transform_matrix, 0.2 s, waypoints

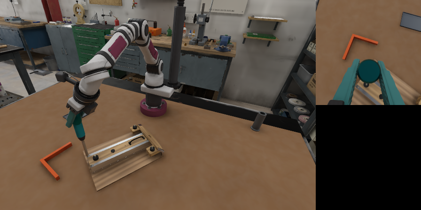R 490 -88 235, 0 -55 -83, -100 0 0, 34. Camera 785 336 599, -78 -30 -55, -39 92 4
matrix: 0.004 -1.000 0.002 0.490 -0.834 -0.004 -0.552 -0.088 0.552 0.000 -0.834 0.235; gripper: 0.034

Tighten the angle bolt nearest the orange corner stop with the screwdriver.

matrix: 0.003 -1.000 0.003 0.490 -0.830 -0.004 -0.558 -0.087 0.558 -0.001 -0.830 0.235; gripper: 0.025
